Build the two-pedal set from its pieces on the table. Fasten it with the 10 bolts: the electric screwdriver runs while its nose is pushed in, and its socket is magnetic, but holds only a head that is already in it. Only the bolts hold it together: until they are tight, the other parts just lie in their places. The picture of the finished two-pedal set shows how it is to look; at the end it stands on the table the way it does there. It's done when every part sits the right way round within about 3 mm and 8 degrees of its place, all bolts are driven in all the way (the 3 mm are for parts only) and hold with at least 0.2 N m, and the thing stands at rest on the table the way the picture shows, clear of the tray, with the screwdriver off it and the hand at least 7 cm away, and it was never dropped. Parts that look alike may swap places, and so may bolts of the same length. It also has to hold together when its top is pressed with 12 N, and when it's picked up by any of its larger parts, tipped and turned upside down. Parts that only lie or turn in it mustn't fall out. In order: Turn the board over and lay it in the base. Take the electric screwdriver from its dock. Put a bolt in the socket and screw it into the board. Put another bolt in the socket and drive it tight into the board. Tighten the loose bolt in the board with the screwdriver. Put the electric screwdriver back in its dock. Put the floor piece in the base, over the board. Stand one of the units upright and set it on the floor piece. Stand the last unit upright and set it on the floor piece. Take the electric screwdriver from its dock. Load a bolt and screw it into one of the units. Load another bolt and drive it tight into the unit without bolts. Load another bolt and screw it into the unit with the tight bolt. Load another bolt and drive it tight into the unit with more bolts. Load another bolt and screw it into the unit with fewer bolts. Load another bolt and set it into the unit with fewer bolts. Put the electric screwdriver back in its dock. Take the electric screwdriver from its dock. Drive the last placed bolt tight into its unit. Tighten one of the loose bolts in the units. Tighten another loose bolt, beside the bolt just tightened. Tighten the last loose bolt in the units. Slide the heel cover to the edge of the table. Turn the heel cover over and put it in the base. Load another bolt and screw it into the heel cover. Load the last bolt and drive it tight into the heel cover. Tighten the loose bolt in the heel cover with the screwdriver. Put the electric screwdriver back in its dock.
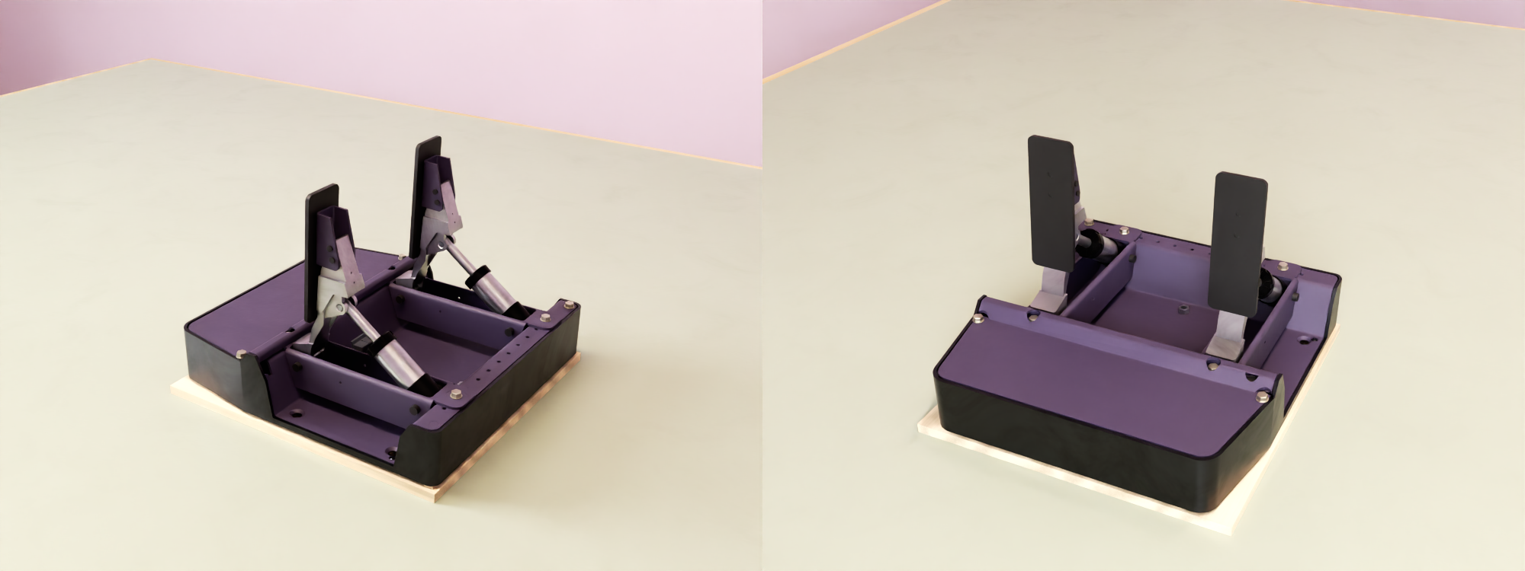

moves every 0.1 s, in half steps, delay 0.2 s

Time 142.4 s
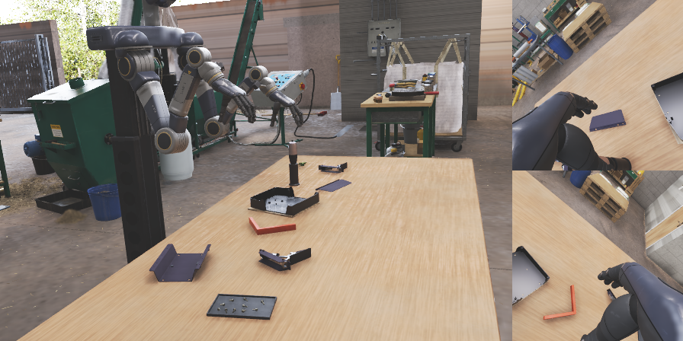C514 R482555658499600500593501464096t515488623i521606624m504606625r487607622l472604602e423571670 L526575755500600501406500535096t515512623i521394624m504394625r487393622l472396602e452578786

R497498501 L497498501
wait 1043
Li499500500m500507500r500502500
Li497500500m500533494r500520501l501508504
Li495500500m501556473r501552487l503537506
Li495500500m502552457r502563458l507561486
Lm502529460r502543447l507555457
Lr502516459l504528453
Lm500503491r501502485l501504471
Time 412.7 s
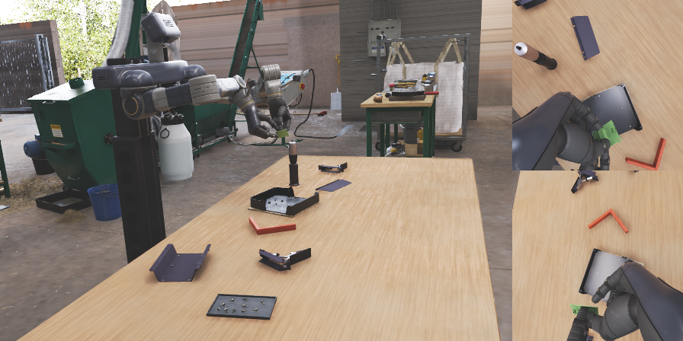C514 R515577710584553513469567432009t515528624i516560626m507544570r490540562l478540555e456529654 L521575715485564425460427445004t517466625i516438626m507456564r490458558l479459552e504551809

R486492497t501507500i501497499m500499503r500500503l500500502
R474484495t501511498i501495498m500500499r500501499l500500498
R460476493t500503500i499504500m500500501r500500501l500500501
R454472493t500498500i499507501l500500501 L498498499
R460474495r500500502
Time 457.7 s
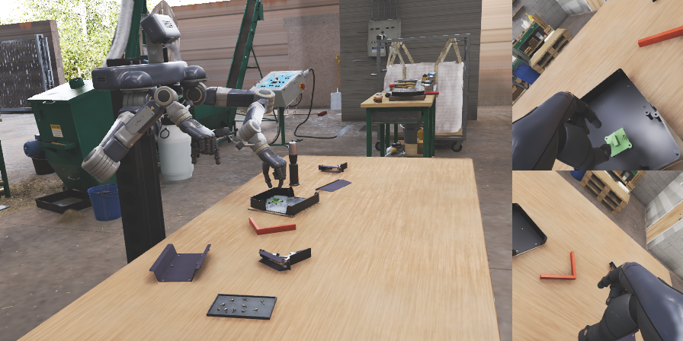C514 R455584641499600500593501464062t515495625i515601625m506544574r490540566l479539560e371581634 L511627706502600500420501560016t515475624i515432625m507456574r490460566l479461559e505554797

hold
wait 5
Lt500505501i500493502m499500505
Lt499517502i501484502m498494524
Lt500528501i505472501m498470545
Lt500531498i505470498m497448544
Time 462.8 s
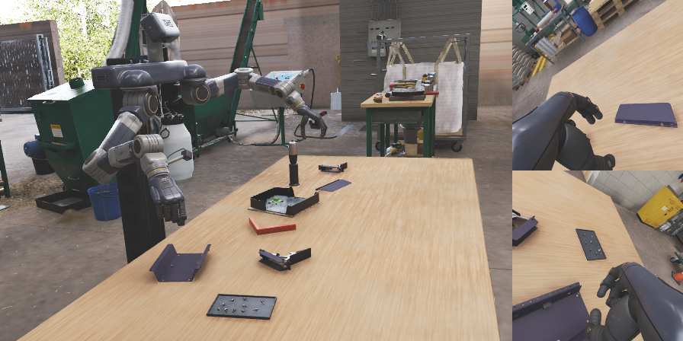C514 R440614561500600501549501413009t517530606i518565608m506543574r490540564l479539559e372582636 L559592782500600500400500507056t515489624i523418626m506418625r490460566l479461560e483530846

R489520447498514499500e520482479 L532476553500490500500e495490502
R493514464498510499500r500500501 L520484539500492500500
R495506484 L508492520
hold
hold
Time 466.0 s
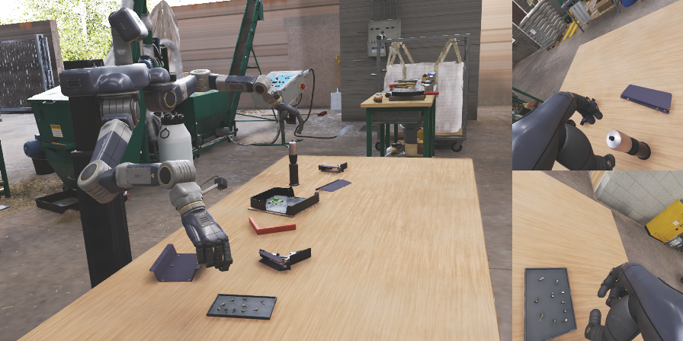C514 R473619506500600500561500421009t517529606i518564608m506543574r490540566l479539560e391579570 L533587777500600500404500472056t515489624i523418626m506418625r490460566l479461560e437529805

hold
hold
hold
hold
hold
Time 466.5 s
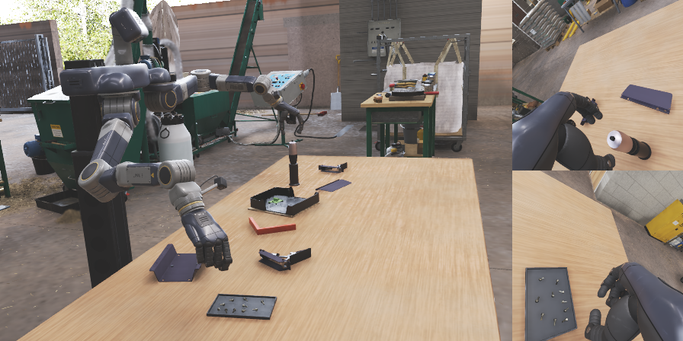C514 R472619505500600500561500421009t517529606i518564608m506543574r490540566l479539560e392579570 L533587776500600500404500472056t515489624i523418626m506418625r490460566l479461560e437528805

L497500501
hold
hold
hold
hold
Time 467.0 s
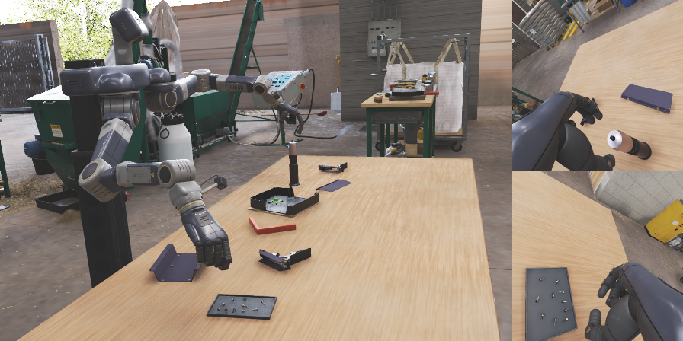C514 R472619505500600500561500421009t517529606i518564608m506543574r490540566l479539560e392579570 L533587776500600500404500472056t515489624i523418626m506418625r490460566l479461560e437528805

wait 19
L497506501
L498520499
L500536500
L500550500
L498556499e509526499
L499558497
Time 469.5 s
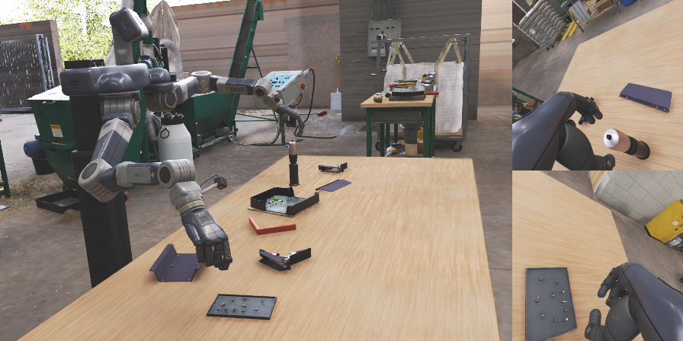C514 R472619505500600500561500421009t517529606i518564608m506543574r490540566l479539560e392579570 L533591776500600500404500472056t515489624i523418626m506418625r490460566l479461560e438531805

L498558499
L499558502
L500554500e510526495
L501550498t500498500i500502500m500502500
L500536500500500500500t500496500
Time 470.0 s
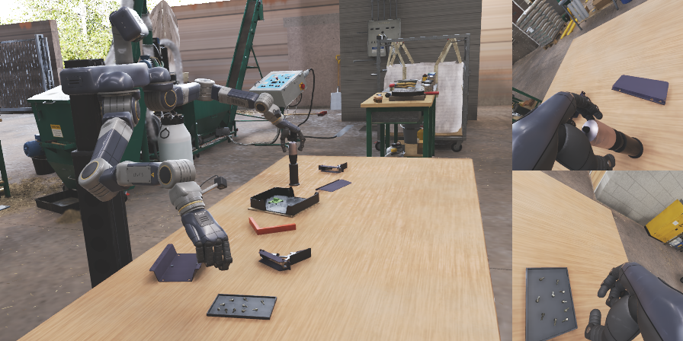C514 R472619505500600500561500421009t517529606i518564608m506543574r490540566l479539560e392579570 L534607776500600500404500472056t515489624i523418626m506418625r490460566l479461560e439539805

L497522501t500490499i500504499m500504499r500499498l500500498
L497514501t501485499i500507499m500507499r500500497
L497508501t500501500i501500500m500501500r500500499l500500499
Lr500500502l500500502
Lr500500503l500500502
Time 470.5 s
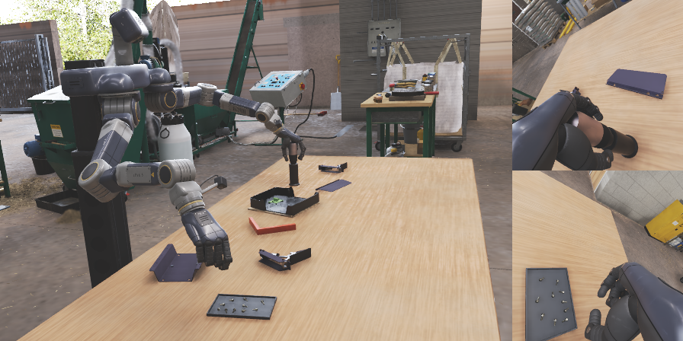C514 R472619505500600500561500421009t517529606i518564608m506543574r490540566l479539560e392579570 L534617776499600500404500472043t515480624i523423625m506422624r490460564l479461558e441544804

Li500499500r500500503
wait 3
Lr500499500
hold
Lt500498500i500501500r500500499
L497502501t500492500i499504500m500503500r500500498l501500499
Lt501484498i499507499m500507499r500500497l501500497
Lt501479496i499510498m500510498r500500497
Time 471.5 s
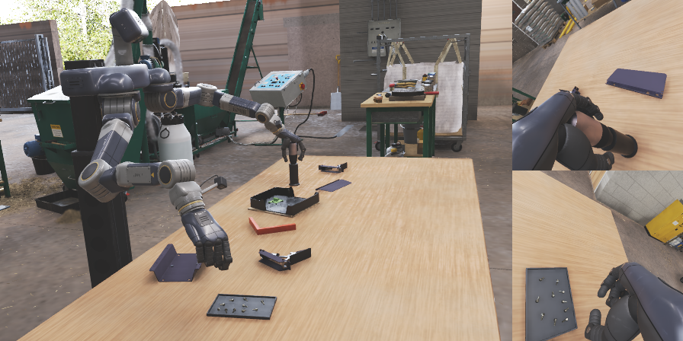C514 R472619505500600500561500421009t517529606i518564608m506543574r490540566l479539560e392579570 L534617776499600500404500472049t515485624i524421625m506421625r490460567l478461560e441544804

Lt500503500i501500500m500501500r500500501l500500501
Lt499508501i501497501l500500502
Lt499506501i500500501m500501501
Li500504501
Li500505500
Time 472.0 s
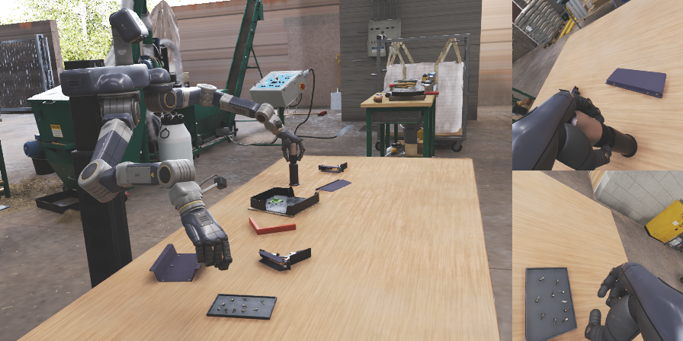C514 R472619505500600500561500421009t517529606i518564608m506543574r490540566l479539560e392579570 L534617776499600500404500472039t515480624i524425625m506426625r490460566l479461559e441544804

Li500505500m500504500
Li500507499m500504500
Li500506500
Lt501496500i500502500m500501500
Lt501488498i499505498m500504498r500500498l500500498
Lt502481496i498508497m500507497r500500497
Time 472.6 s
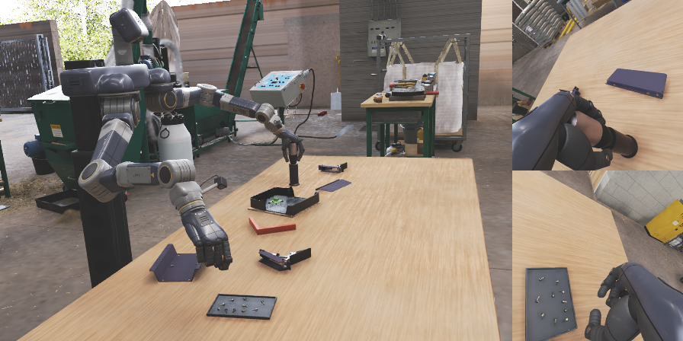C514 R472619505500600500561500421009t517529606i518564608m506543574r490540566l479539560e392579570 L534617776500600500404500472034t515481624i524433626m506432625r490460566l479461559e441544804

L497500501t501482496i498509497m500508497l501500497
L498498499t501482495i498511497m500509497r500500497
Lt501483496r500500497l501499497
hold
L497498501i499511497m500509497r500500497l500500498
Ll500500498
